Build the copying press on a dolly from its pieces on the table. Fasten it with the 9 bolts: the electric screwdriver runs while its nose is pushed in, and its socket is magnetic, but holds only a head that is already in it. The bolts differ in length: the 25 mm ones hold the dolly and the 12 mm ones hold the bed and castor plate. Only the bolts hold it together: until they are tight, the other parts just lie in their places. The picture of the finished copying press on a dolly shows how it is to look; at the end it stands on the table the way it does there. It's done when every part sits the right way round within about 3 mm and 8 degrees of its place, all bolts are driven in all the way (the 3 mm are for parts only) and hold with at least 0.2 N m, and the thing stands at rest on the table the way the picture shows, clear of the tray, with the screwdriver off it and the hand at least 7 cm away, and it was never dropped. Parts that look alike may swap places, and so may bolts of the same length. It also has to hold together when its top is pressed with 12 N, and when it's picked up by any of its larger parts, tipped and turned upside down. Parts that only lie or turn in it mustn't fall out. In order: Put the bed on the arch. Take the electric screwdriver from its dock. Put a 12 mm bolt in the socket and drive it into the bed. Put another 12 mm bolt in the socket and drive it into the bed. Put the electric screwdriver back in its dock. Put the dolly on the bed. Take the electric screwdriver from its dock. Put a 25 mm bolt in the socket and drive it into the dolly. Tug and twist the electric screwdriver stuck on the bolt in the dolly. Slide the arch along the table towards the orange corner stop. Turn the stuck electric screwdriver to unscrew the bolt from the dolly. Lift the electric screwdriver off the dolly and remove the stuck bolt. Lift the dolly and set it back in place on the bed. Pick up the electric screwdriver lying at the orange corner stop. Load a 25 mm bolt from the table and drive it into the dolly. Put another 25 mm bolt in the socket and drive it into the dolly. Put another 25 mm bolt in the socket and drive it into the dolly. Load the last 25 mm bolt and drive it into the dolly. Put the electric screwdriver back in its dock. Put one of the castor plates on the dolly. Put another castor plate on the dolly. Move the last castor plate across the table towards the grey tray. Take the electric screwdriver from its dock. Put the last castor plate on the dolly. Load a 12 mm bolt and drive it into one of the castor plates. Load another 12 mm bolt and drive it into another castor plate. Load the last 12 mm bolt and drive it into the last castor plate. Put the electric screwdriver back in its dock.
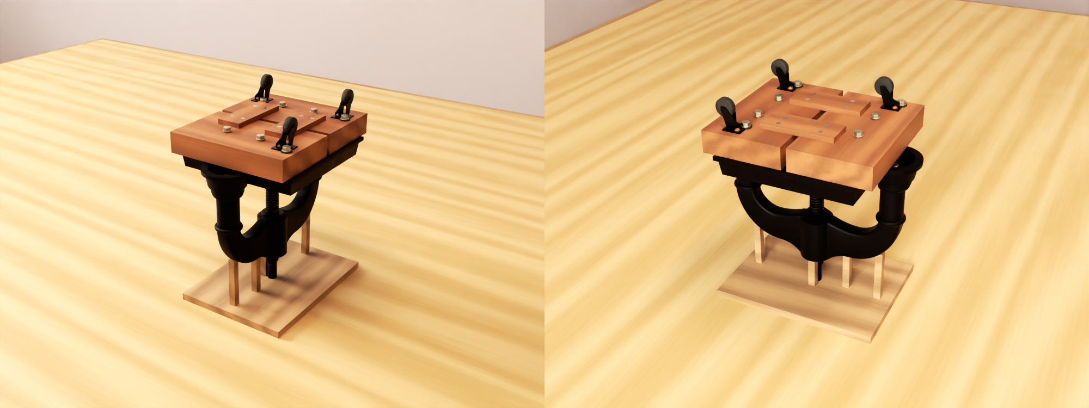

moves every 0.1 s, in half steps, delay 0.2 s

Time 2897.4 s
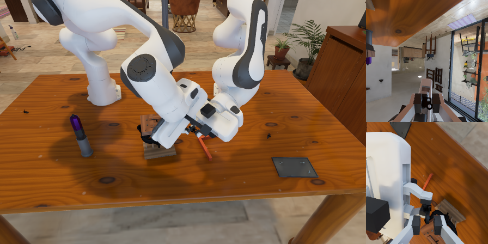C539 R508607380540585533440552439020e409527447 L510612380427533440564504423015e563507482

hold
R500500500500500500491
hold
R500500500
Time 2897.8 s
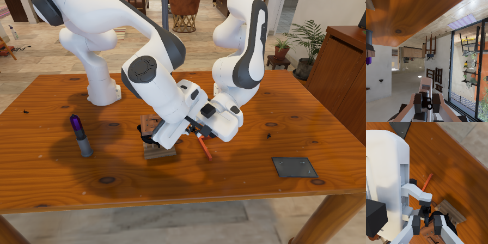C539 R509608380540585533440552439020e410527447 L510612380427533440564504423015e563507482

R500500500500500500496
hold
R500500500500500500497
hold
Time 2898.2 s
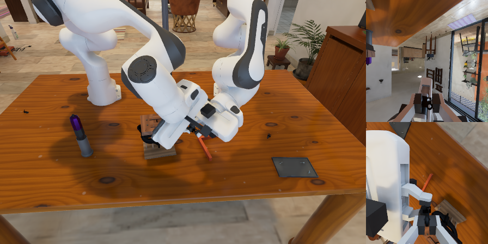C539 R509608380540585533440552439006e410527447 L510612380427533440564504423015e563507482

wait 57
L500500500499500499514
L500500500499500499512
hold
hold
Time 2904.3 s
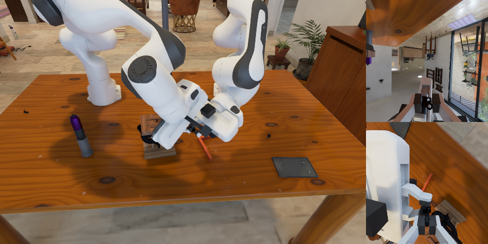C539 R509608380540585533440552439006e410527447 L510612380427533440564503423019e563507482

hold
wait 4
L503500503
L507498507
R499498499 L514494511503500500500
